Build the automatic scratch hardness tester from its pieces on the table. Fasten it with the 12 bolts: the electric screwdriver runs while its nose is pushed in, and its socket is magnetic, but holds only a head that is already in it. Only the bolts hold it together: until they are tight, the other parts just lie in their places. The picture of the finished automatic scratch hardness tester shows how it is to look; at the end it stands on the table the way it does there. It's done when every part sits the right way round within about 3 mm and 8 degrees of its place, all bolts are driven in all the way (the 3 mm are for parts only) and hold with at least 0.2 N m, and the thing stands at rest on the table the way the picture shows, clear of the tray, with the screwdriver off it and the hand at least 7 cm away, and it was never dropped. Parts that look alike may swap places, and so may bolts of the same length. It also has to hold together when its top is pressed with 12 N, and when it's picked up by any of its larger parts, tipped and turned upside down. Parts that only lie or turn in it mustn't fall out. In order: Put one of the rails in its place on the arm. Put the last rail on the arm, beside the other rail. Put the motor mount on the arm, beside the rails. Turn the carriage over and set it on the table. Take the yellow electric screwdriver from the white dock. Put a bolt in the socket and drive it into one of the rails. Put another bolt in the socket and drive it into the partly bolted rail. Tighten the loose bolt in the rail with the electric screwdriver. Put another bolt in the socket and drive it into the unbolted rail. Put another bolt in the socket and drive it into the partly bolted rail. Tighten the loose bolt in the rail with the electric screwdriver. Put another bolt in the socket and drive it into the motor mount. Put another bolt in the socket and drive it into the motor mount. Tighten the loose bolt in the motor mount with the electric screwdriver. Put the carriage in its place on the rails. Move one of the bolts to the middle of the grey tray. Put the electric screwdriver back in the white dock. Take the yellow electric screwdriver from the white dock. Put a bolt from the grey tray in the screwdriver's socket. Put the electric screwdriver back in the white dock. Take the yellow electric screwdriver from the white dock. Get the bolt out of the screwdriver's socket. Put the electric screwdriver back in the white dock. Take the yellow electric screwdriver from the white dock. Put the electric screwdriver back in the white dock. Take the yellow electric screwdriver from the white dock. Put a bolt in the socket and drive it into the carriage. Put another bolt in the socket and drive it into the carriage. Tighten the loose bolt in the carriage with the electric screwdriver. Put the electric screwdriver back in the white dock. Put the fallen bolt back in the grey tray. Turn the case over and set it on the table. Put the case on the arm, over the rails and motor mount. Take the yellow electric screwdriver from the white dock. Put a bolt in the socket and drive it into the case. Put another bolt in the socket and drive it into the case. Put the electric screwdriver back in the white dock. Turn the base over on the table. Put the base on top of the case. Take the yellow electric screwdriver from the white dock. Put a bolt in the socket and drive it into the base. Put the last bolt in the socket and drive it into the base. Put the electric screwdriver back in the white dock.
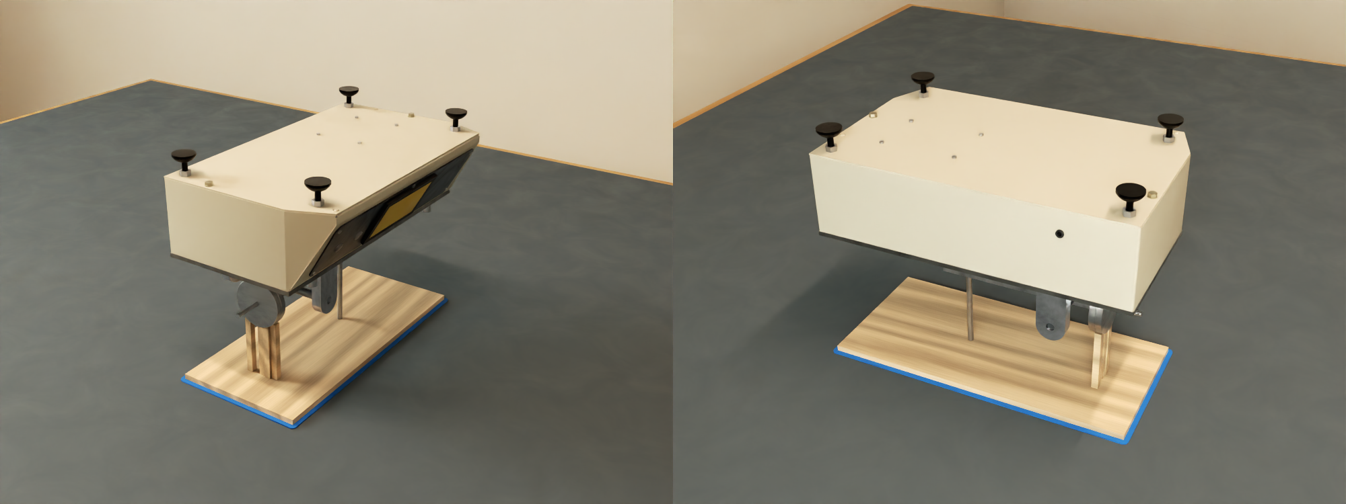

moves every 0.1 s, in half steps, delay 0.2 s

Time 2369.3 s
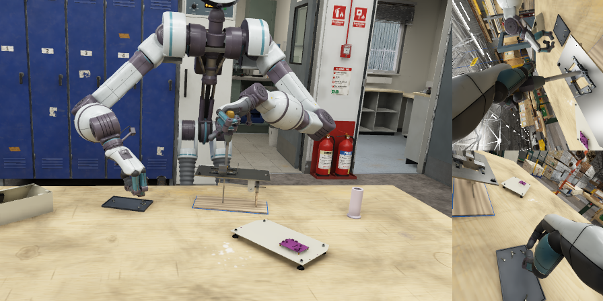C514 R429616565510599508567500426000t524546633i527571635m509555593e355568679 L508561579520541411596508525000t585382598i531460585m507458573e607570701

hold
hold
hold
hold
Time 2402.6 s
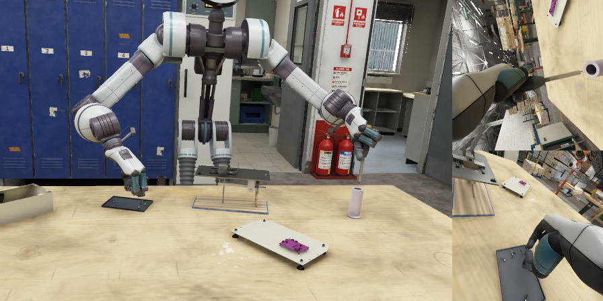C514 R429616565510599508567500426000t524546633i527571635m509555593e355568679 L632563569581543460542505590000t585382598i531460585m507458573e628556722

hold
hold
hold
hold
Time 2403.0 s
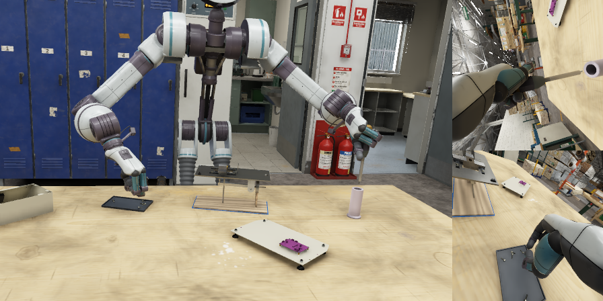C514 R429616565510599508567500426000t524546633i527571635m509555593e355568679 L632563569581543460542505590000t585382598i531460585m507458573e628556722

hold
hold
hold
hold
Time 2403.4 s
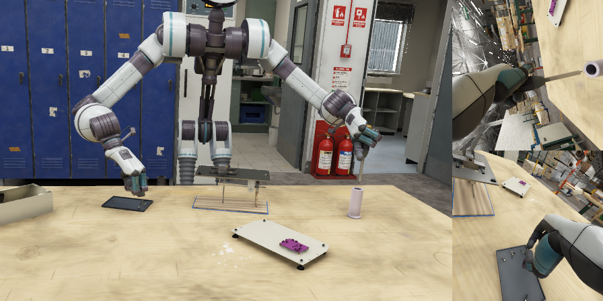C514 R429616565510599508567500426000t524546633i527571635m509555593e355568679 L632563569581543460542505590000t585382598i531460585m507458573e628556722

hold
hold
hold
hold
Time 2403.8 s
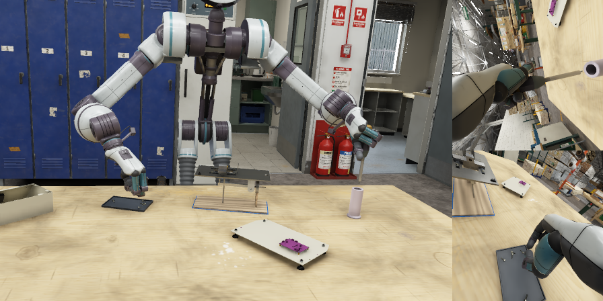C514 R429616565510599508567500426000t524546633i527571635m509555593e355568679 L632563569581543460542505590000t585382598i531460585m507458573e628556722

hold
hold
hold
hold
